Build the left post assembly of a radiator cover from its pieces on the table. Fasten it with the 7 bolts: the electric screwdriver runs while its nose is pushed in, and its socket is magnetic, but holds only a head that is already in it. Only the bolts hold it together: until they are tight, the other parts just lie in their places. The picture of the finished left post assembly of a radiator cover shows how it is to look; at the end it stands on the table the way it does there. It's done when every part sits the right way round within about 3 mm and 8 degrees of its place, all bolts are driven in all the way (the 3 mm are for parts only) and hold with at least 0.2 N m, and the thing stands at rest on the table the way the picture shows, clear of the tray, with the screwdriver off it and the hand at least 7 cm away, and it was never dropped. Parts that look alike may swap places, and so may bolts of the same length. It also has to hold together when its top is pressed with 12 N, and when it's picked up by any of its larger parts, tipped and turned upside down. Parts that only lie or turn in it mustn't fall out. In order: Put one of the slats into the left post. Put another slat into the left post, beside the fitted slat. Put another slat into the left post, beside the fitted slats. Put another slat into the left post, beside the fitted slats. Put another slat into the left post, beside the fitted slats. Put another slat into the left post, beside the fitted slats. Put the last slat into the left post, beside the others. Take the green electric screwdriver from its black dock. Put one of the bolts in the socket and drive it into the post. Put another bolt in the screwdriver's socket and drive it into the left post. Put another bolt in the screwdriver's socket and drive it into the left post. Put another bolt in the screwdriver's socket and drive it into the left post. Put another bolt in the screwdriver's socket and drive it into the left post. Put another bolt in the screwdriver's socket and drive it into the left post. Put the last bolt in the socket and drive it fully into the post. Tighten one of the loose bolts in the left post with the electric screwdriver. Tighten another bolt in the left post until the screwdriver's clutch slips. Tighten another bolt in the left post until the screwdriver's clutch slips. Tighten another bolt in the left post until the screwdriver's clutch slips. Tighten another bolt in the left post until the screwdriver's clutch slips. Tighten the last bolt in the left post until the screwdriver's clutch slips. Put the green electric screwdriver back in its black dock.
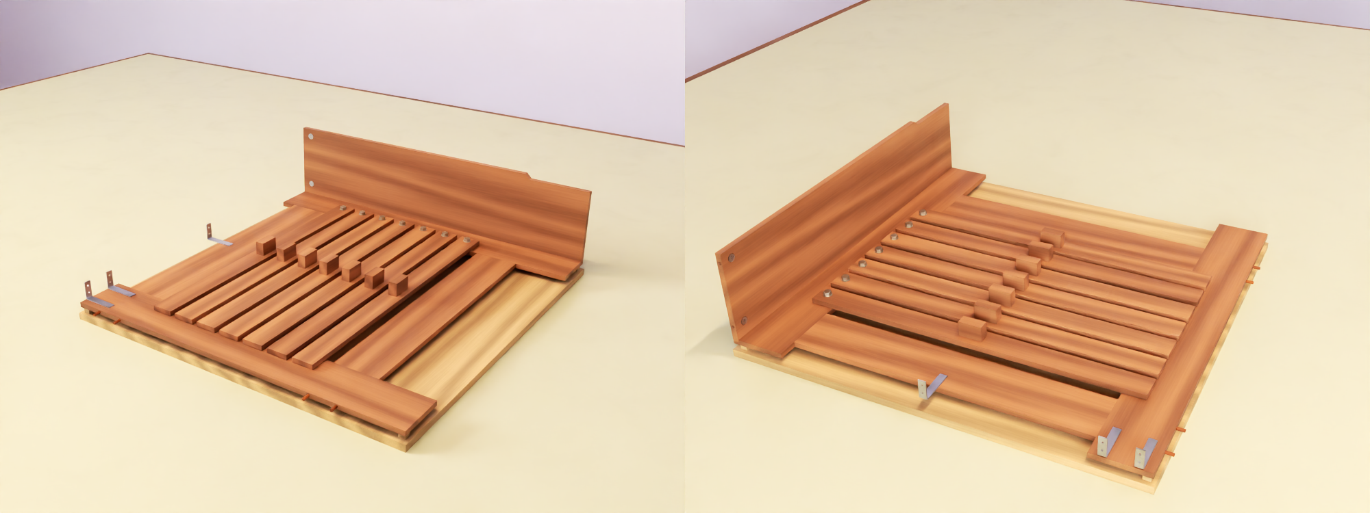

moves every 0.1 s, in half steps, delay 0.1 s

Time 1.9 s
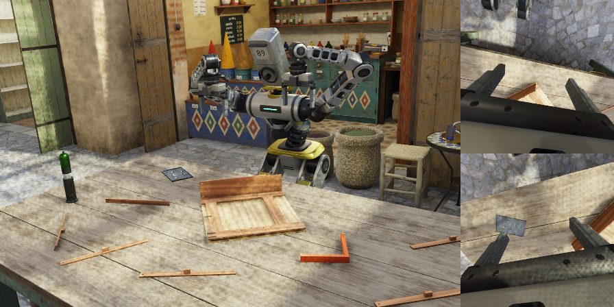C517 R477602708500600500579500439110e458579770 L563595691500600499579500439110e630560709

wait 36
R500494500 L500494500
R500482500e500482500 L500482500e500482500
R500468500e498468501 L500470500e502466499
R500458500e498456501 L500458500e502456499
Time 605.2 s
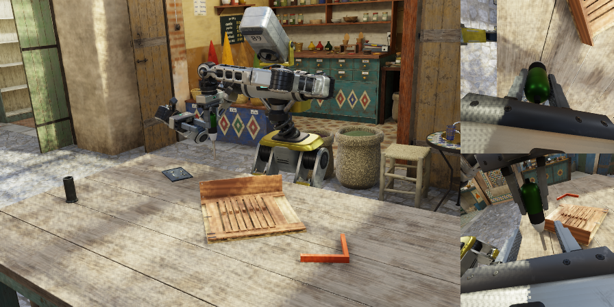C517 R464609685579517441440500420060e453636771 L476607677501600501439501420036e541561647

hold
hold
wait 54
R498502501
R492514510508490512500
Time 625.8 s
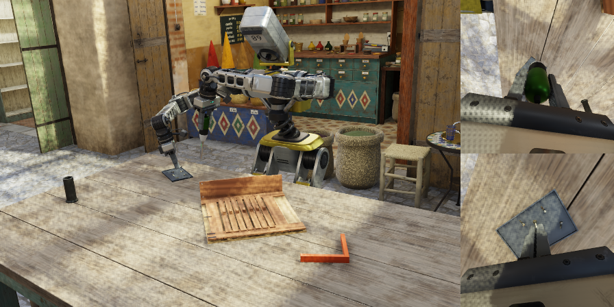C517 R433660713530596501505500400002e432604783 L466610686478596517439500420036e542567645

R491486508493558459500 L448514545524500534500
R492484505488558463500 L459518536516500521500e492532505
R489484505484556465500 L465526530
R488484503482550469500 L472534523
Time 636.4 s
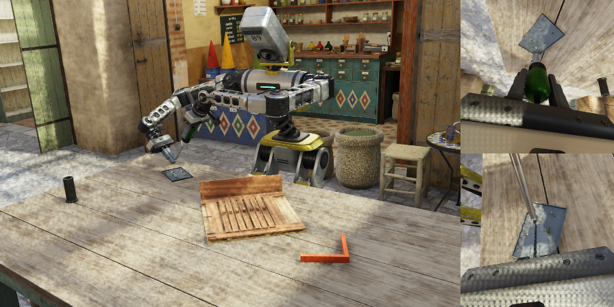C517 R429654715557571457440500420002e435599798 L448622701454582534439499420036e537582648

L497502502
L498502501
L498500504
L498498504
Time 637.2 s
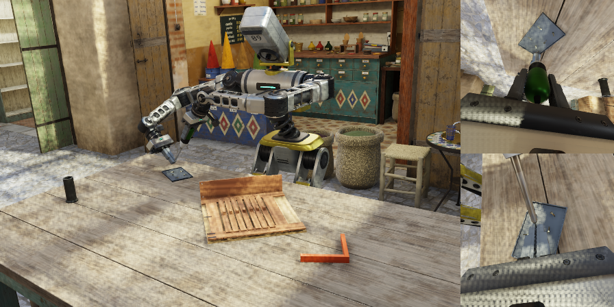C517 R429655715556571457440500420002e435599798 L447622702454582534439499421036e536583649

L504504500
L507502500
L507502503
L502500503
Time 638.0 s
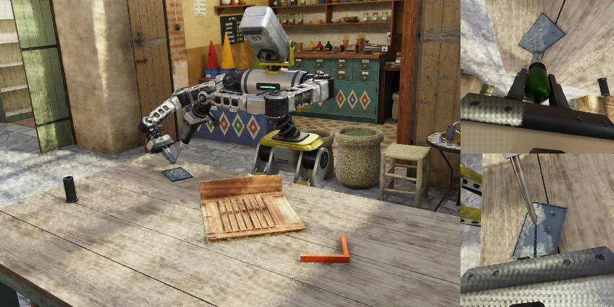C517 R429655715557571458440500420002e435599798 L447622702453582533440498420036e536583649

L496500498
L499502498
L502502499
L503502501
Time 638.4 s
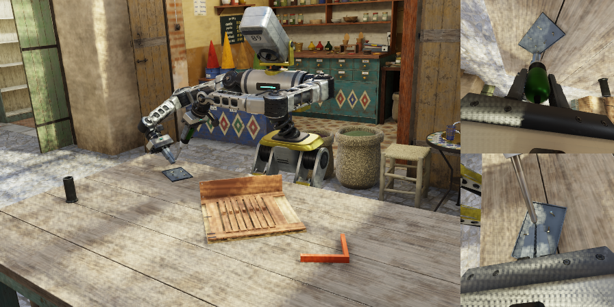C517 R429655715556571457440500420002e435599798 L447622702454582534439499421036e536583649

L501502502
L498504504
L494504506
L493506507
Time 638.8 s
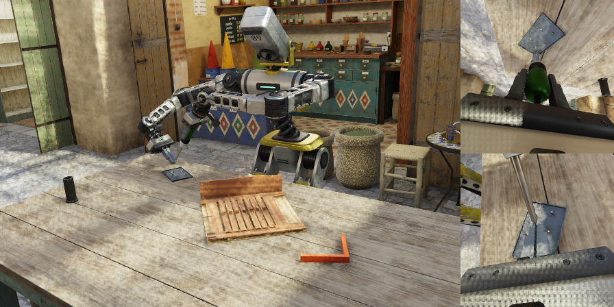C517 R429655715556571458440500420002e435599798 L447623702454582534439499420036e536583649

L493506507
L493506507
L494506506
L496504505
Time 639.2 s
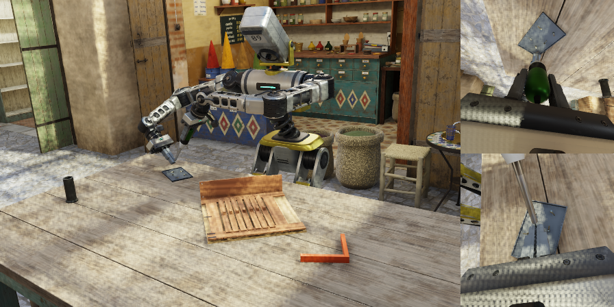C517 R429655715556571458440500420001e435599798 L446624703454582534440499420036e535583650

hold
hold
L499500503
L503498501
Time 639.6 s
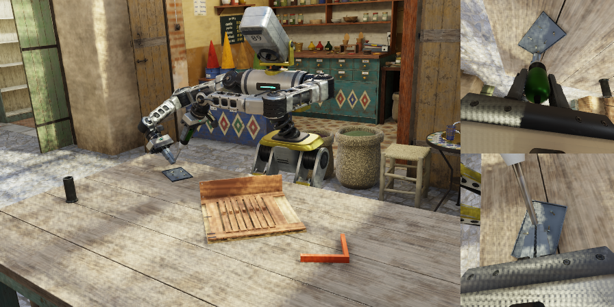C517 R429655715556571458440500420002e435599798 L446624703454582534440499420036e535584651

L506496498
L505496497
L503498498
L502498499
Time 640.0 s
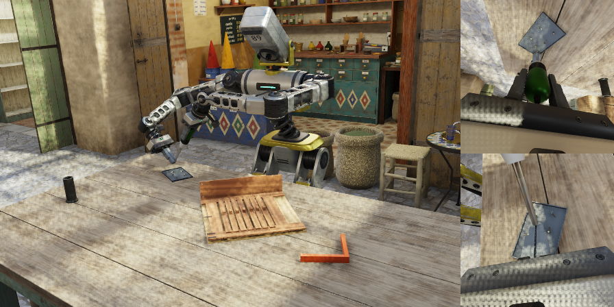C517 R429654715557571457440500420001e435599798 L446623702453582534440499420036e536584650

hold
hold
hold
hold
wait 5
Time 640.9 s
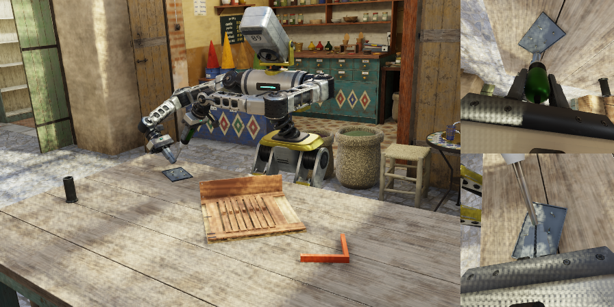C517 R429654715557570457440500420002e435599798 L446623702453581534440499420036e536584649

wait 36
R500502500500500500514
hold
hold
hold
hold
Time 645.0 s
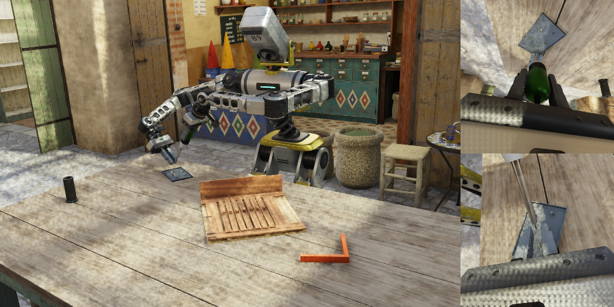C517 R429655715557570457440500420016e435599798 L447623702454582534439499420036e536584650

hold
hold
hold
hold
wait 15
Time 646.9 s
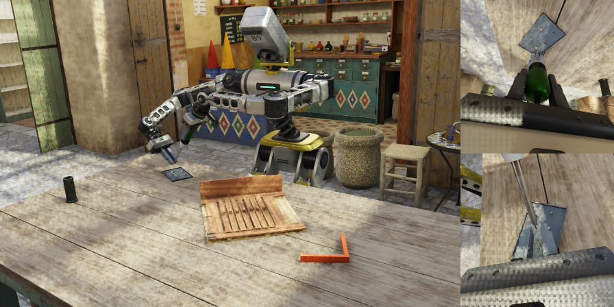C517 R429655715557570457440500420016e435599798 L447623702454582534439499420036e536584650

hold
hold
hold
hold
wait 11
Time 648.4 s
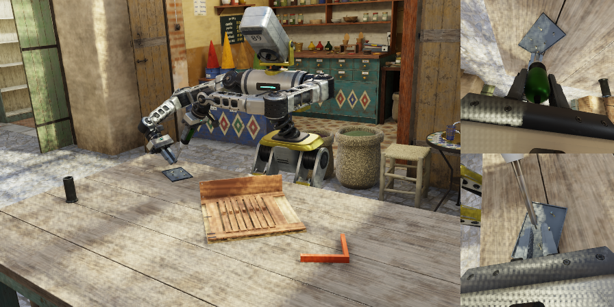C517 R429655715557570457440500420016e435599798 L447623702454582534439499420036e536584650

hold
hold
hold
hold
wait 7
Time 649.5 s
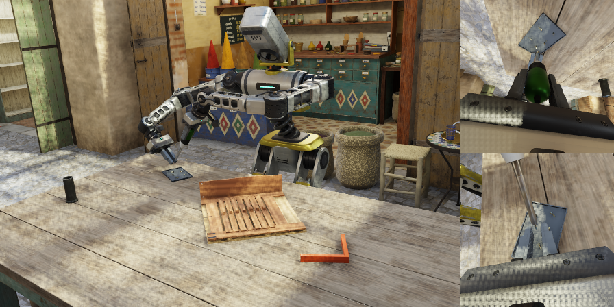C517 R429655715557570457440500420016e435599798 L447623702454582534439499420036e536584650

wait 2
L505490497
L517474489e514480484
Re498494501 L524458485
L522450486
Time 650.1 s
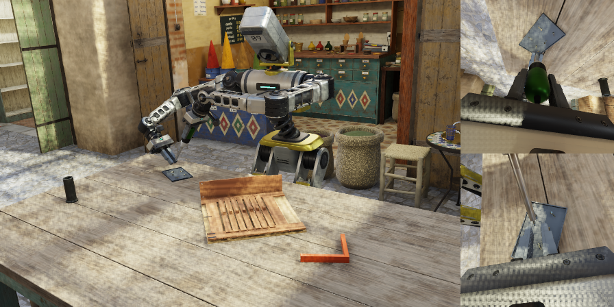C517 R429655715557570457440500420016e435599798 L448621701454582534439499420036e537582648

L517442489
L508434490
R505498492 L514434481498500497500
R515494476 L538446459495500492500
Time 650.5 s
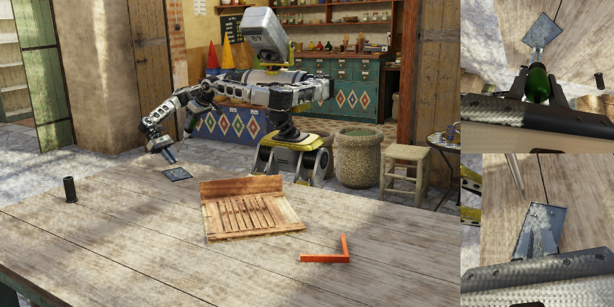C517 R429655715557570457440500420016e435599798 L452606698454582534439499421036e540573645

R528490458500500500503 L559464436490500488500
R541488445 L569484427489500486500
R552488433500500500493 L572496427487500484500
R562486422 L571500426489500483500e554484470
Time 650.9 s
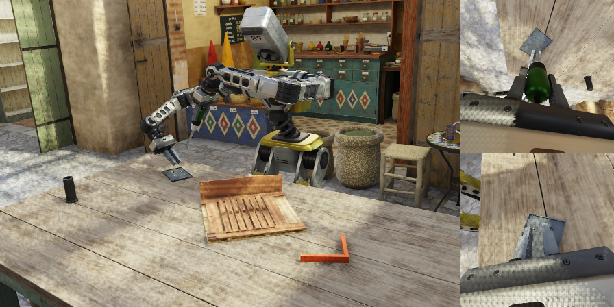C517 R435653707557570457440500420019e434601794 L463600686461588528439499420036e547569640

R564484418 L570500424489500483500
R564482423 L573500425487500484500
R563482424500500500497 L575500425487500484500
R563484421 L575498425487500484500
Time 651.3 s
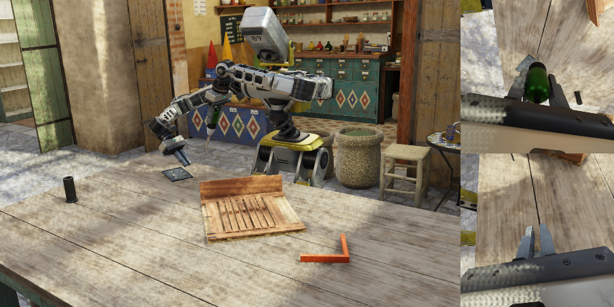C517 R449650689557570458440500420012e433608783 L479600670472594520439499420036e559567634

R563482417 L574498423489500483500e554488484
R564480416 L572500423489500483500
R564480416 L573500425487500484500
R561482418 L574500426486500483500
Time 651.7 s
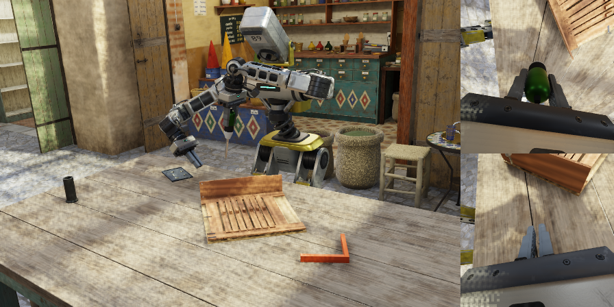C517 R463646671557571458440501420008e434613766 L495600653484598512439500420036e571565630

R561484420498502501503 L573504429486500483500e548492493
R558482420498502501503 L566516429486500483500
R556478421500500500491 L552536440490500485500
R555480426 L532566465
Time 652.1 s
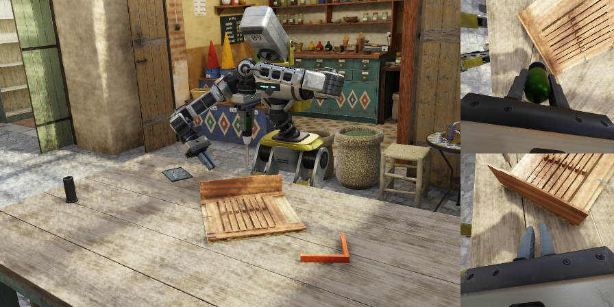C517 R478641651557571457440500420000e440613742 L512603636498600500439499421036e584565628

R551484436 L515582486
R543490448 L505574497e512530497
R528500463 L501556502
R517514475 L498538501
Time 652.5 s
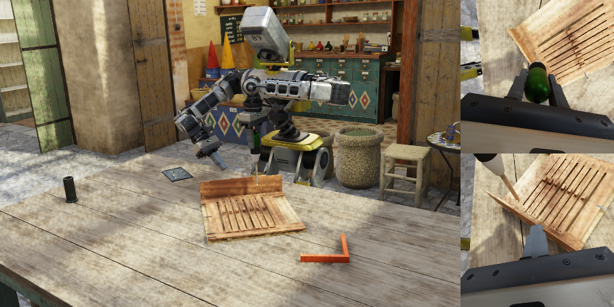C517 R488638637557571458440501420000e445612730 L515619632500600500439500421036e587573627

R509522485 L498524501
R504528495 L500510500
R502526499
R501520502 L500498500
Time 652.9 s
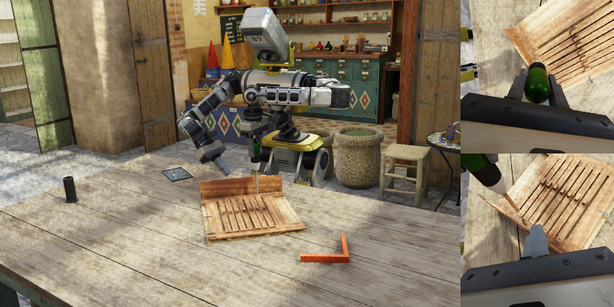C517 R490644635557571458440501420000e448614729 L515624632500600500439500421036e587574627

R500510500
R500504500
hold
hold
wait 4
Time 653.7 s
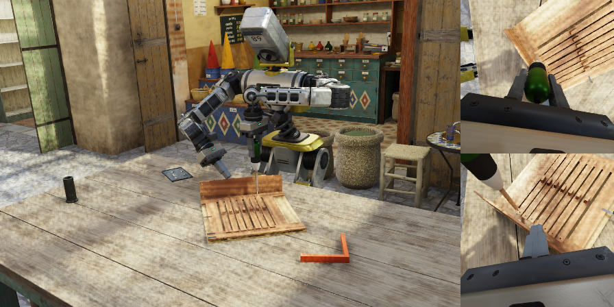C517 R490645635557570457440500420000e448615729 L515624632500600500439500421036e587574627

hold
hold
hold
hold
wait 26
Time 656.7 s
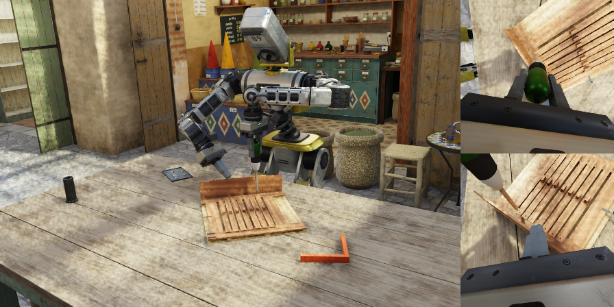C517 R490645635557570457440500420000e448615729 L515624632500600500439500421036e587574627

hold
hold
hold
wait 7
L497504499
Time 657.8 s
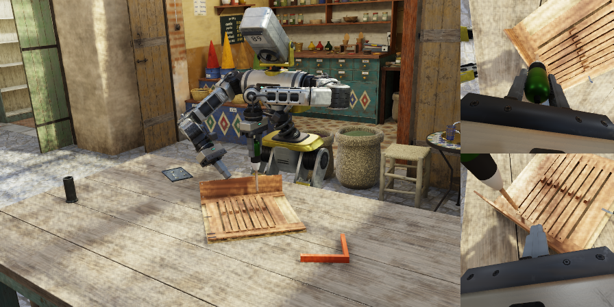C517 R490645635557570457440500420000e448615729 L515624632500600500439500421036e587574627

L497508499
L498506501
L500502500
L500502500
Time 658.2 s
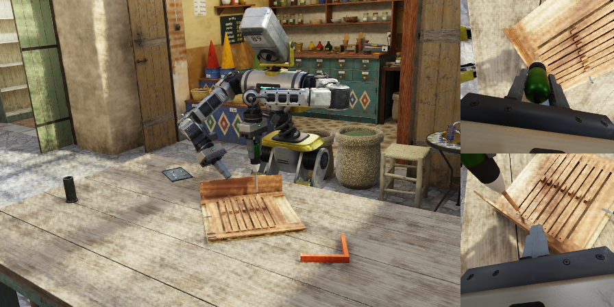C517 R490645635557570457440500420000e448615729 L515626632500600500439500421036e586575627

L500502500
L499502498
L499502498
L500500500
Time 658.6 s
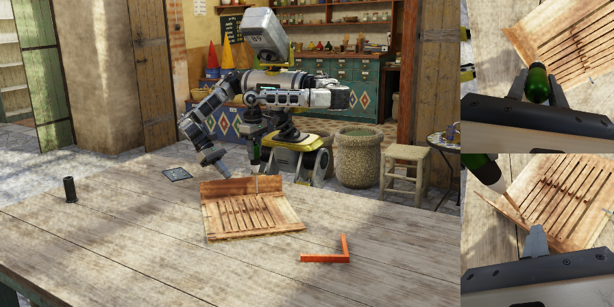C517 R490645635557570457440500420000e448615729 L515626632500600500439500421036e586575627

L501498502
hold
hold
L497498499
